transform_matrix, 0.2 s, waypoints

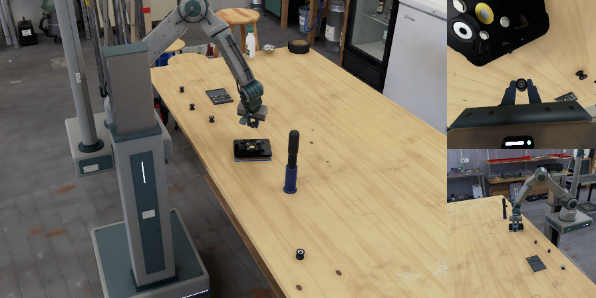R -51 -486 65, 42 -23 -88, 64 76 10, 23. Base. Camera -1564 210 1006, 79 -30 -54, -36 -93 -1
matrix: -0.650 0.636 0.416 -0.051 0.603 0.765 -0.228 -0.486 -0.463 0.103 -0.880 0.065; gripper: 0.023
base: 0.000 0.000 0.000

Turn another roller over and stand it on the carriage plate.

matrix: -0.627 0.740 0.241 -0.072 0.756 0.654 -0.041 -0.471 -0.188 0.157 -0.970 0.076; gripper: 0.000
